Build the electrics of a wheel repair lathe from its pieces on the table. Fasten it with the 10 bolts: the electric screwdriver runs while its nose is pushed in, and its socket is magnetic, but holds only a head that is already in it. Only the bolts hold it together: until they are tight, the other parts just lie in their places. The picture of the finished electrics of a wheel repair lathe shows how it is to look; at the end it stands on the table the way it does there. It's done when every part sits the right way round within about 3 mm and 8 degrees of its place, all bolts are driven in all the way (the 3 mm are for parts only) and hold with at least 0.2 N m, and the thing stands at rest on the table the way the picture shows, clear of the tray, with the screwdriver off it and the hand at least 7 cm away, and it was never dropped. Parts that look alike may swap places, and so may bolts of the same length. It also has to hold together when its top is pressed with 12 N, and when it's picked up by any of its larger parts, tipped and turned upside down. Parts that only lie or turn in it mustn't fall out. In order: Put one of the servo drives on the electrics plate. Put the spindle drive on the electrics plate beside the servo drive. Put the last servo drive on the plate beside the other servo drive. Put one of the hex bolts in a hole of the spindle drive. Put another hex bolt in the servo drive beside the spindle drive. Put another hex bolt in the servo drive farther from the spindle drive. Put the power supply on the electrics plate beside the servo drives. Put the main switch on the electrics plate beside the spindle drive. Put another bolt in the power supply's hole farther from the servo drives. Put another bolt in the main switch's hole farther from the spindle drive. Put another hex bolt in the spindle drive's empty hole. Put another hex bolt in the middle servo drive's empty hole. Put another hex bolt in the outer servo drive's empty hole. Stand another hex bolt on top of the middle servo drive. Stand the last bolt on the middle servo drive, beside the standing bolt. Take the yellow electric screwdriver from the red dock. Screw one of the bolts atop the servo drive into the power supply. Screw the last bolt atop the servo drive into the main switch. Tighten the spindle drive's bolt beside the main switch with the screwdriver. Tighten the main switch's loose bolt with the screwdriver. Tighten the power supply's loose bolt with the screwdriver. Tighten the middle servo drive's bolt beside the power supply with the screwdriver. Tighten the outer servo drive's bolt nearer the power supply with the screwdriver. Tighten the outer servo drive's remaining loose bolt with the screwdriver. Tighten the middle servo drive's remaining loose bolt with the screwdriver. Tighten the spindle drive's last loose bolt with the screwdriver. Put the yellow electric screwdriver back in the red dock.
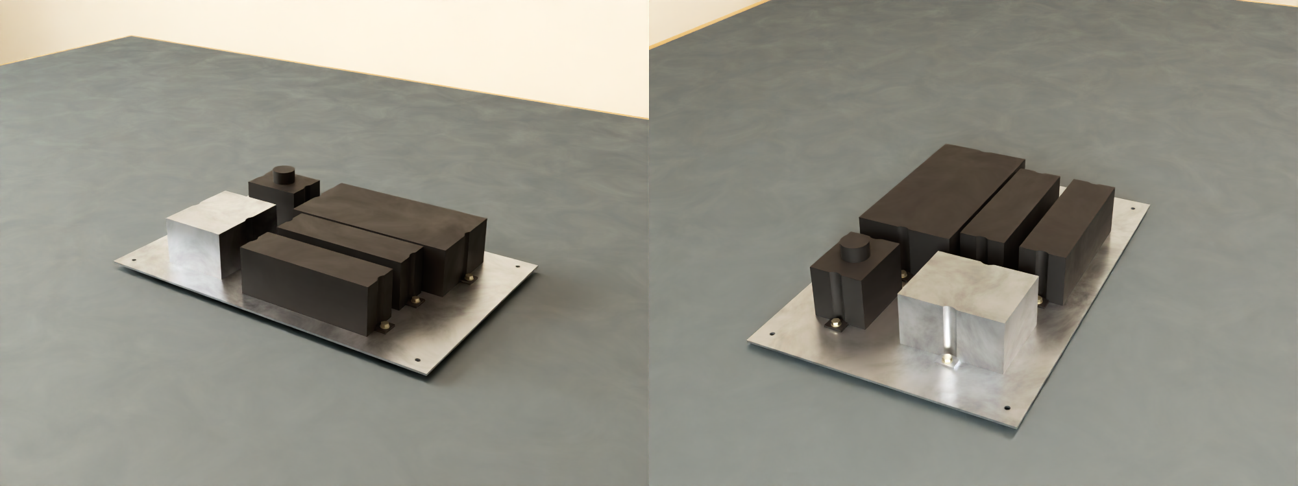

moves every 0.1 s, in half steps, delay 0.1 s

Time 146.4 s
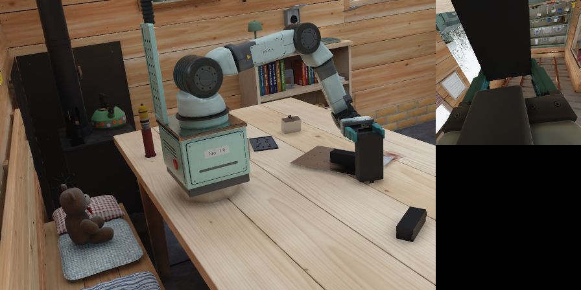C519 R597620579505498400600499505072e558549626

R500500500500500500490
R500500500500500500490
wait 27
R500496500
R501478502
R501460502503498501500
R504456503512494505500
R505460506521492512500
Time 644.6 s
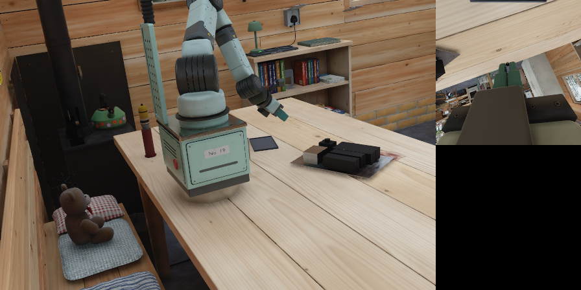C519 R550629680555570545457477588006e485514665

R574500432496536533500
R572502429496534533500
R569502423496534533500
R566502416496536533500
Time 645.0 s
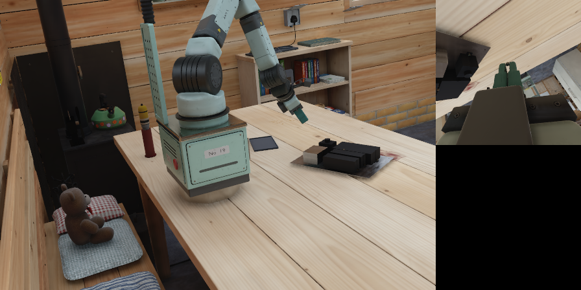C519 R566629665545584529489473596006e507504652

R559504413496536533500
R554506411496534533500
R549504411497532530500
R547502410496534529500
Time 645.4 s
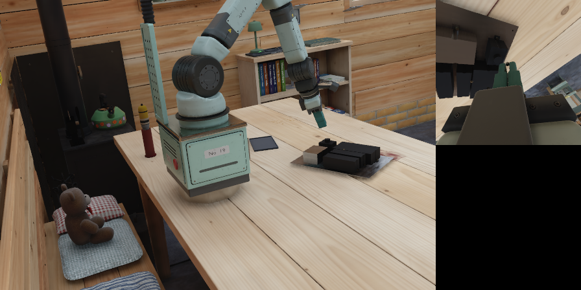C519 R579630645529594517521477595006e530500627

R544502409497534530500e565516365
R546504408496534533500
R545510411496534533500
R541518421497532530500
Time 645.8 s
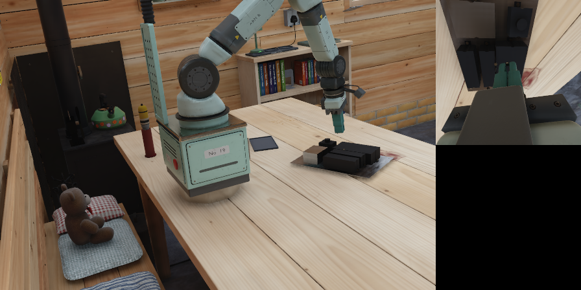C519 R588631626509599509549487586006e545503599

R535528436497530526500
R527534455498522519500
R519538475499514512500
R510532488498508505500
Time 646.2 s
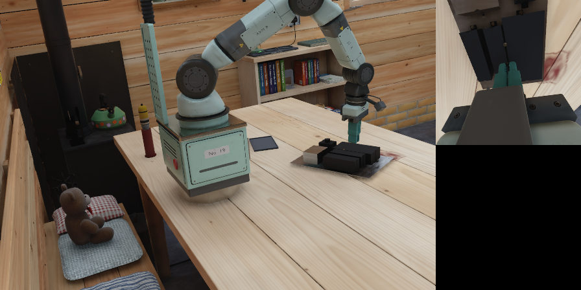C519 R596637614494599508566498575006e554513586

R503516496
hold
hold
hold
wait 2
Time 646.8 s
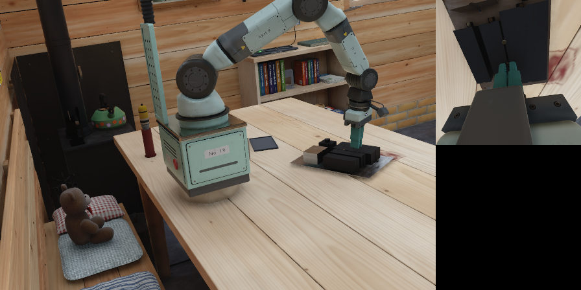C519 R596640613492599507568500574006e556518586

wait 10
R500504500
R500508500501500502500
R500510500
R500510500
R500510500
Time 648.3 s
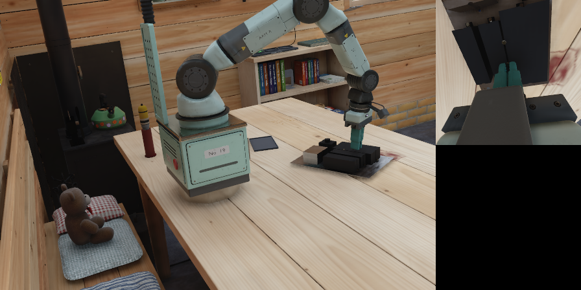C519 R596641613491599507568500574006e557519585

R502508499
R500508500
R500508500
R500508500
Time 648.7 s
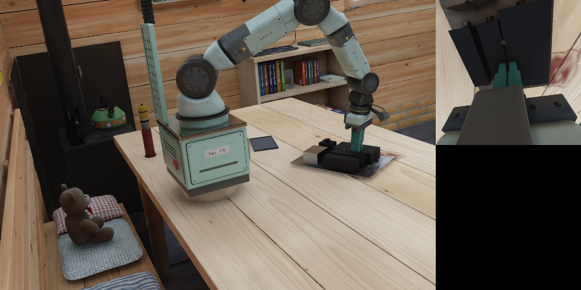C519 R596643613492599507568500574006e558520585

R500508500
R500506500
R500500500
hold
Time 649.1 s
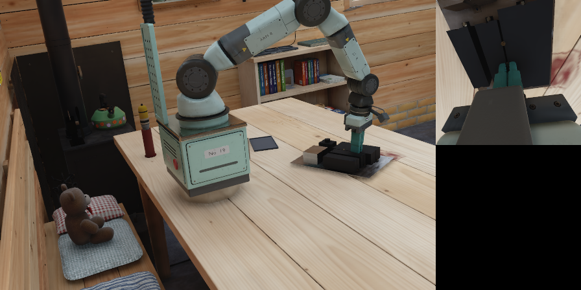C519 R596644613492599507568500574006e558521586

hold
hold
hold
hold
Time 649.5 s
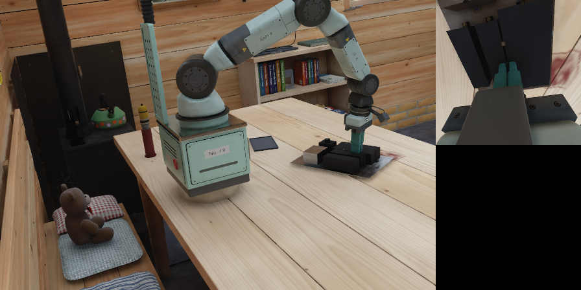C519 R596644613492599507568500574006e558521586

hold
hold
hold
hold
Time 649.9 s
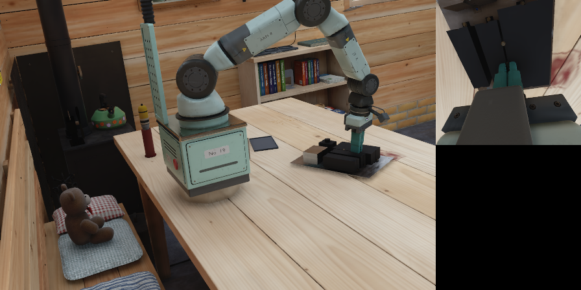C519 R596644613492599507568500574006e558521586

hold
hold
hold
hold
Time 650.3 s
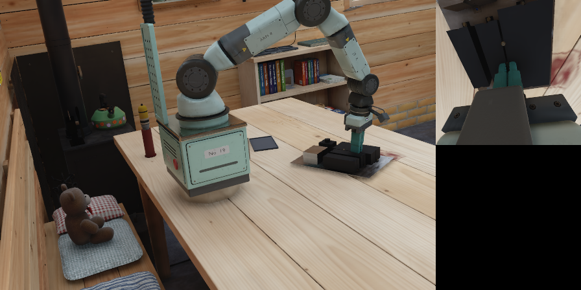C519 R596644613492599507568500574006e558521586

hold
R500500500500500500515
R500500500500500500505
hold
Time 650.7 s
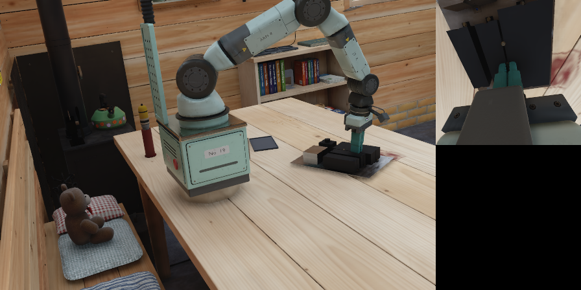C519 R596644613492599507568500574009e558521586

hold
hold
R500494500
R500484500500500500511
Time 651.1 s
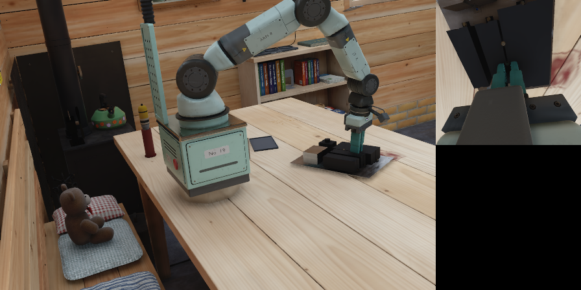C519 R596644613492599507568500574011e558521586

R501474497
R504468496
R507464496
R507464496
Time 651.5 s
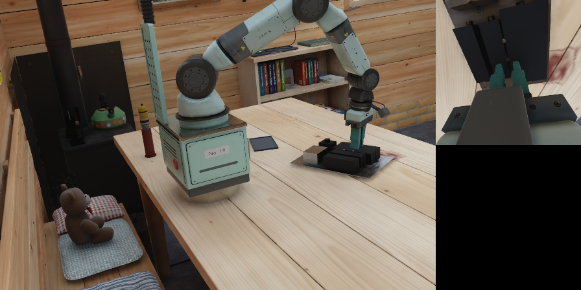C519 R597639613492599507568500574022e556518585

R505478497
R502492499
hold
hold
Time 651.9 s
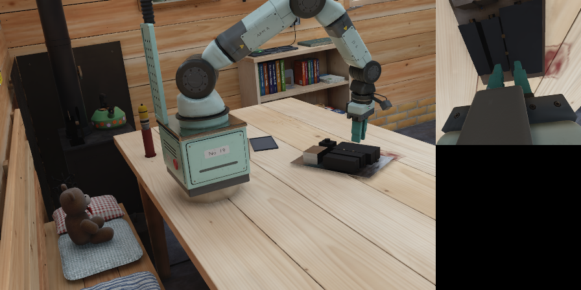C519 R598634612492599507568500574022e554515584

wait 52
R500498500
R496482506
R489468519
R473466545500496500500
R459470570500492500540
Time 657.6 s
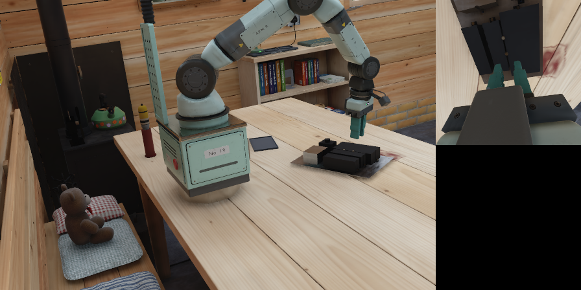C519 R597630614492599508568500574022e553512585

R448474584499492498540
R445478588499492498540
R443482588500492500532
R445484588500494500500
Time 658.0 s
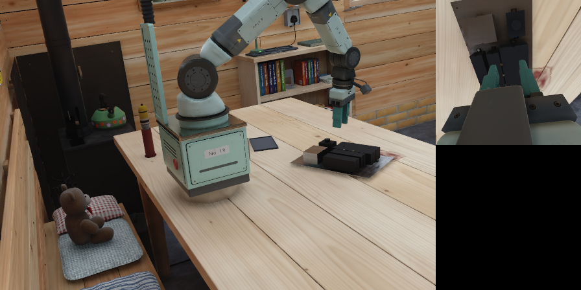C519 R586624631492599507563500578046e548505595

R446484589499492498500
R446486585499492498500
R443486579500492500500
R439484579500492500500
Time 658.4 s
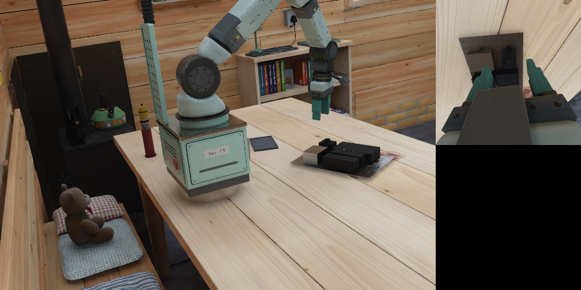C519 R574621650493600506559500581064e542502607

R431484577499492498500
R426486570499492498500
R422486563500492500500
R420484560500492500500
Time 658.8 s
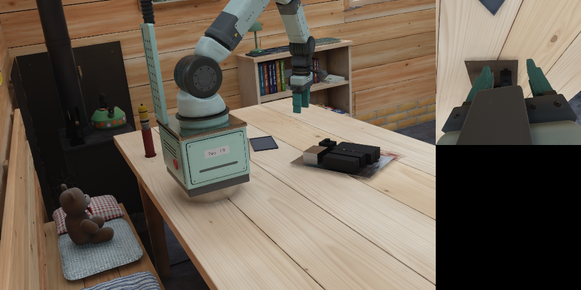C519 R559618667494600505554500584064e535499618

R418482561499492498500
R421480561499492498500
R418482559500492500500e452488539
R418488550500494500500
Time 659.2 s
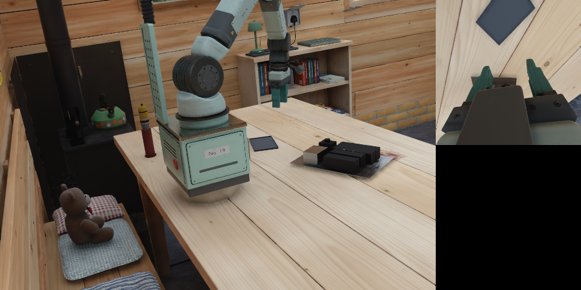C519 R541614681494600504548499588064e526495626

R410488549500492500500
R410486547499492498500
R409486545499492498500
R405488543500492500500
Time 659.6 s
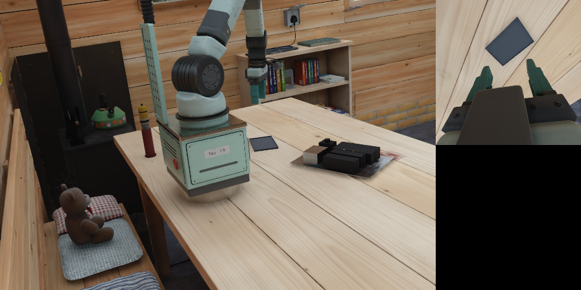C519 R522611691495600503543500590064e516493634

R400486536500492500500
R399484530499492498500
R396482525501492497500
R401482520502492499500
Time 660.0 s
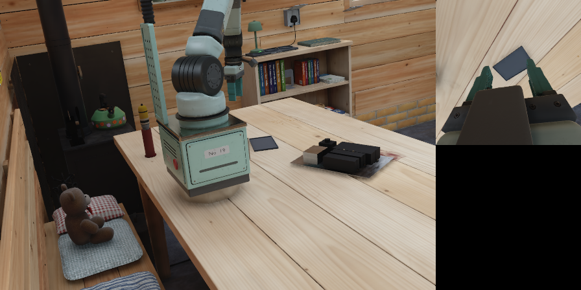C519 R500608700496600502538500593064e505492640

R398482515500492500500
R400484510497494499500
R399482508499492498500
R397482504500492500500
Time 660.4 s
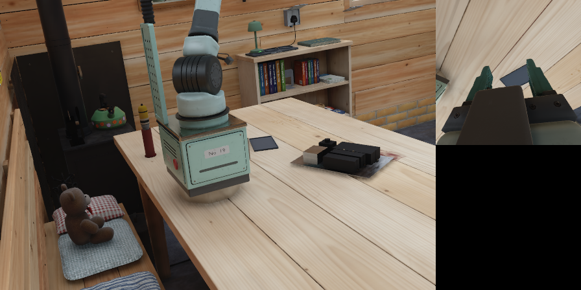C519 R478604703497600502532500595064e493491643

R398484497500492500500
R393486491500492500500
R394488485499492498500
R399490485499492498500
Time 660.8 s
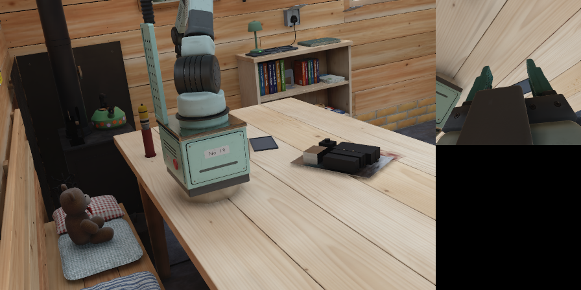C519 R455600702497600501526499596064e482490644

R400486483500492500500
R400482478500492500500
R404484478499494498500
R406490477497494499500
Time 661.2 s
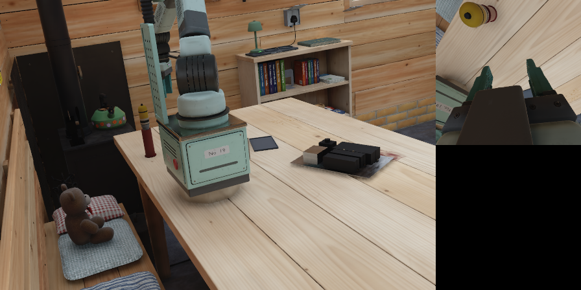C519 R433597698498600501520499598064e472490645

R412494479500494500500
R425500484500494500500
R447508488
R470512493500498500500
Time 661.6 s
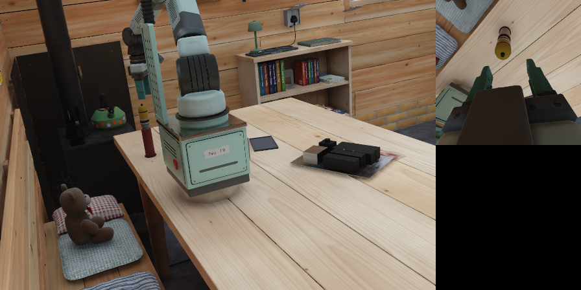C519 R413596694499600500516500599064e462492646

R485510496
hold
hold
hold
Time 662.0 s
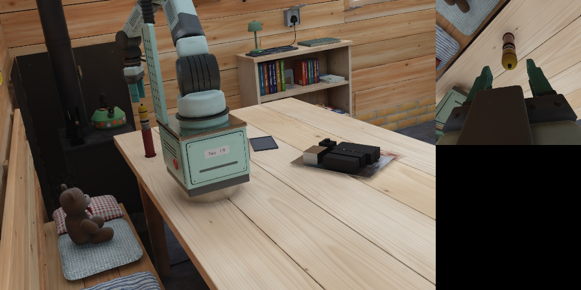C519 R409598693499600500515500599064e459494647

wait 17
R503514501
R506530499
R506538499501500497500
R507538501
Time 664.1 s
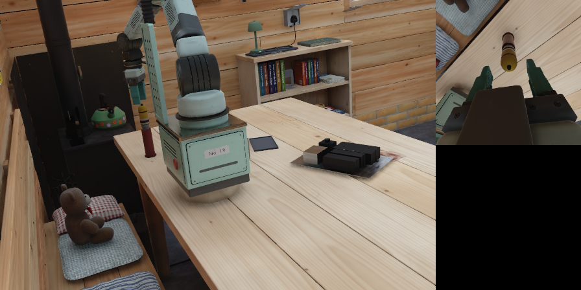C519 R410601693499600500515500599064e459495648

R505542502
R501546502
R498552501
R501552502
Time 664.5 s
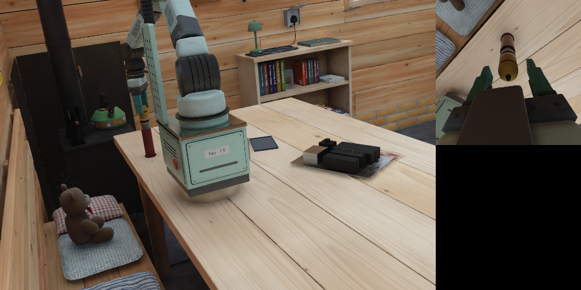C519 R411610693501600500515500599064e457499652

R501542502
R501524502
R503512501
hold
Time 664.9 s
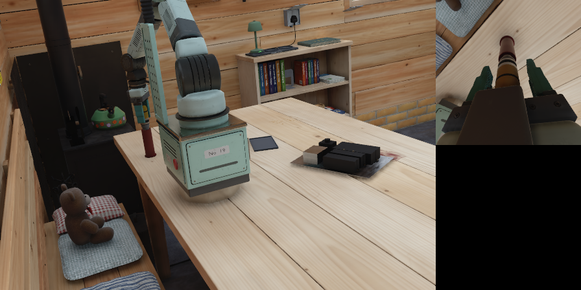C519 R411619693501600500515500599064e455503655

hold
R500498500500500500460
R500498500500500500460
R500500500500500500460
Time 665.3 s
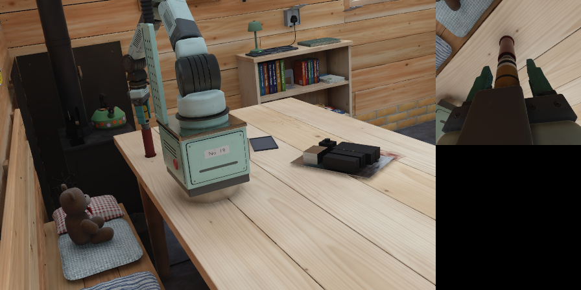C519 R411619694501600500515499599062e455504656

R500500500500500500460
R500500500500500500460
hold
hold
hold
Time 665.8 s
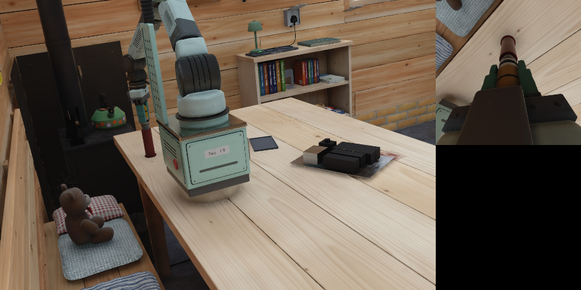C519 R411619693501600499515500599036e455504656

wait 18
R500494504
R502482504
R501458502e505474478
R501430497
R499416498
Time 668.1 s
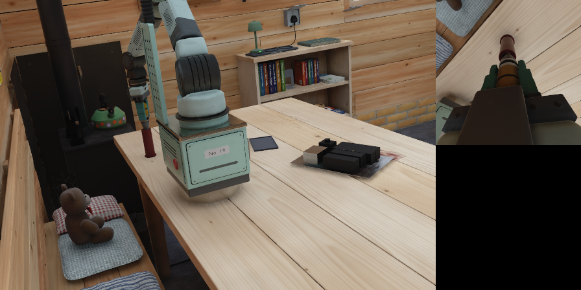C519 R411615693501600500515499599036e455501654

R499418498
R496418497
R497418499e522472473
R506430504500502500500
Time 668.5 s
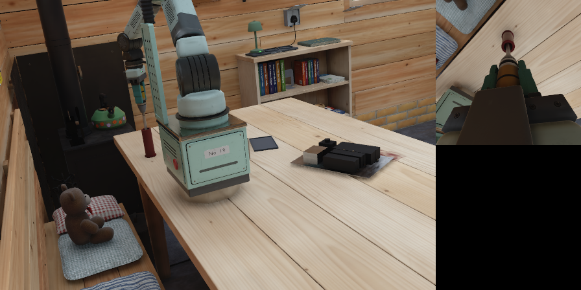C519 R411597692501600500515499599036e459493646

R519448506500504500500
R542468508500510500500
R571484512500520500500
R591496517500528500500
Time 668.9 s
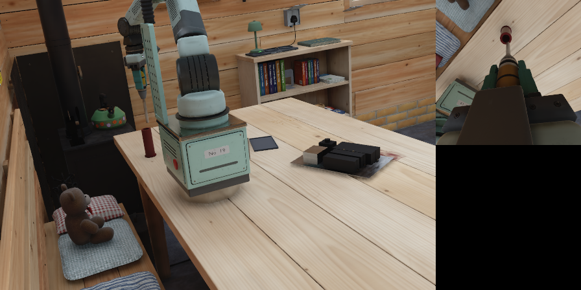C519 R416586694501600500519499598036e464488641

R604502520500532500500
R603504518500530500500
R602508516500530500500
R604508515500530500500
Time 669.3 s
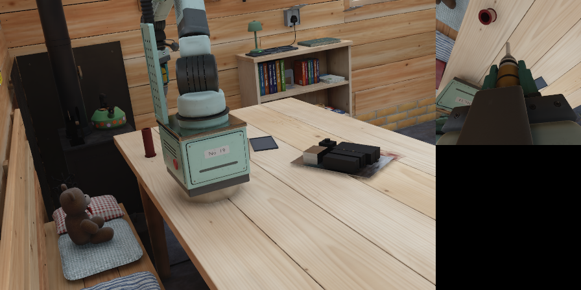C519 R437586698500600500540499591036e473485638

R611504516500532500500
R608502516500532500500
R602502512500530500500
R604502507499530498500
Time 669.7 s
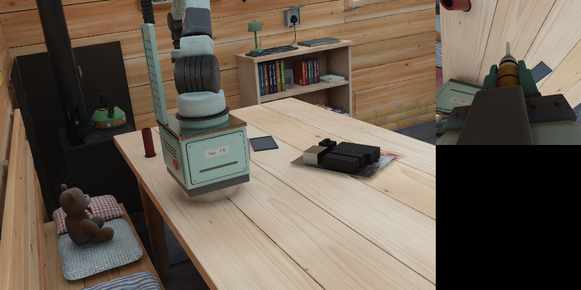C519 R460587701500600500561500579036e482484636

R600504499500530500500
R601504492502532499500
R599502484502530499500
R604504480500530500500
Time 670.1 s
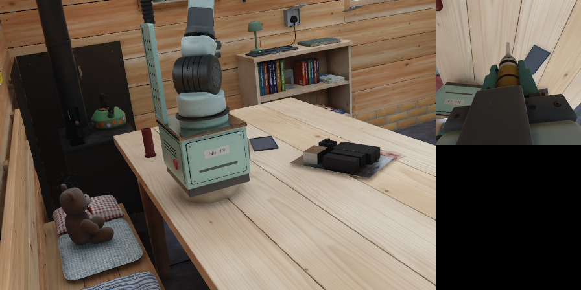C519 R483589701500600501578500563036e489484634

R601506479500532500500
R598504473499532498500
R599504466499530498500
R597504461500530500500
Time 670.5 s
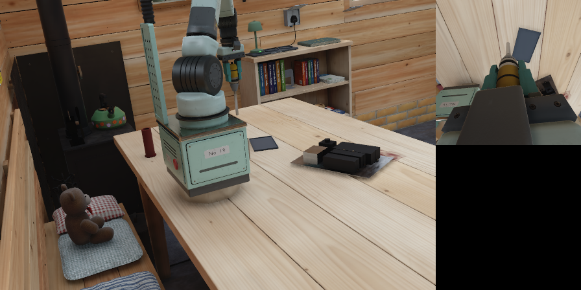C519 R506590696501600501591499542036e496483631

R598504454500530500500
R591504450500530500500
R585502447500532500500
R582502446500532500500
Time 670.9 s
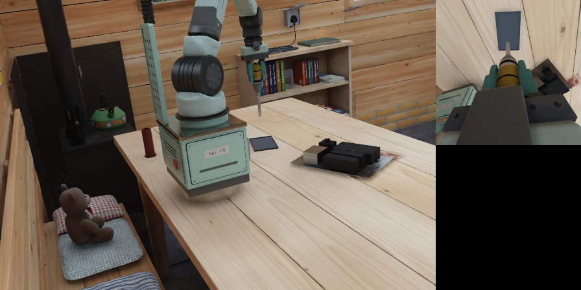C519 R527591686500600501598500520036e503483626

R585508442500530500500
R585510438500530500500
R584508436500530500500
R582506432500532500500
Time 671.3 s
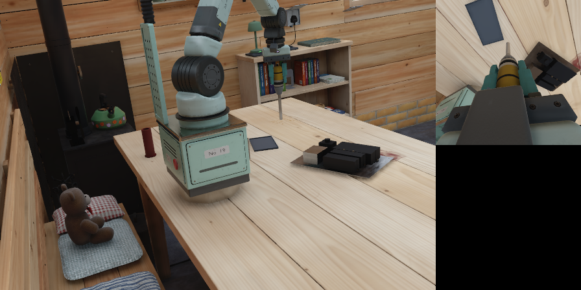C519 R546593674500600501600500496036e509483622

R576504429500532500500
R570500425500530500500
R568500417499532498500
R563502415499530498500
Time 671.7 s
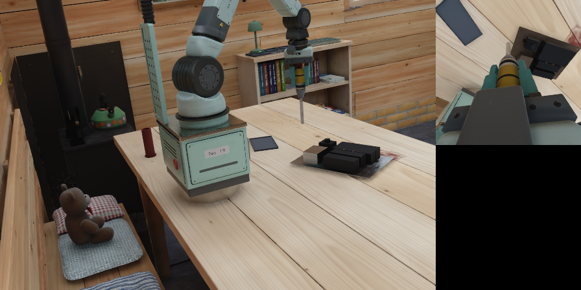C519 R563594658500600501596500472036e515484617

R562502413500530500500
R562504413500532500500
R557506418500530500500
R553506422500528500500
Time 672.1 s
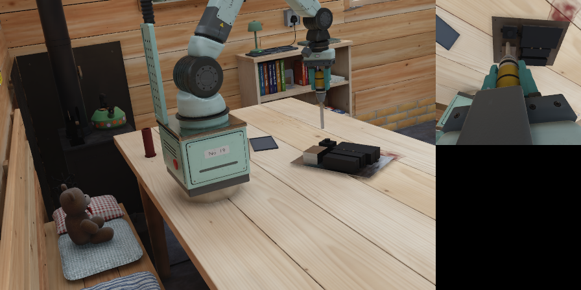C519 R577595639500600501587500450036e520485610

R544504431500524500500
R533506446500518500500
R522512460498512501500
R513510478498508501500
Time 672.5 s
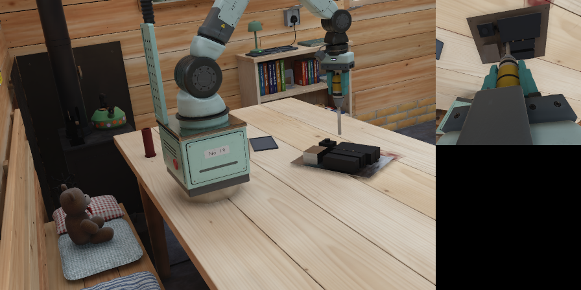C519 R587597624500600501576500435036e526487606

hold
hold
hold
hold
